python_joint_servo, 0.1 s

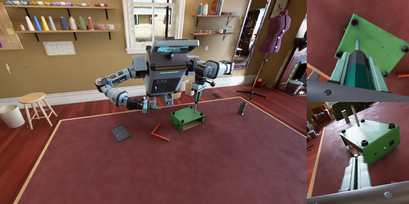R joints 74 74 -66 122 -29 30 -84, 425 -162 117, 19 95 -23, 97 -22 -10, 2. L joints 132 28 -87 100 -79 97 -79, 493 100 208, -1 0 -100, 48 -88 0, 31. Torso joints 347. Base. Camera 1260 -399 688, -84 20 -51, 23 97 0
right.servo_j([1.290, 1.284, -1.152, 2.131, -0.504, 0.524, -1.469])
right.gripper.move(0.002)
left.servo_j([2.297, 0.489, -1.511, 1.745, -1.383, 1.685, -1.372])
left.gripper.move(0.031)
torso.move(0.347)
base.move(0.000, 0.000, 0.000)

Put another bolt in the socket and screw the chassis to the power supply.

right.servo_j([1.151, 1.201, -1.047, 2.135, -0.388, 0.484, -1.709])
right.gripper.move(0.005)
left.servo_j([2.293, 0.490, -1.516, 1.748, -1.390, 1.681, -1.372])
left.gripper.move(0.015)
